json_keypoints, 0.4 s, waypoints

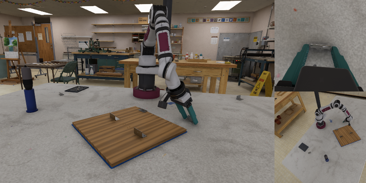R 350 235 17, -35 41 -84, 77 64 0, 48. Camera 1015 151 295, -95 -20 -26, -21 98 2
{"arm": {"points": [392.2, 184.9, 117.6, 324.1, 212.8, 16.9, 376.1, 256.4, 16.7]}}

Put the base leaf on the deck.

{"arm": {"points": [392.2, 185.1, 117.9, 327.2, 215.3, 17.2, 373.1, 253.8, 16.9]}}
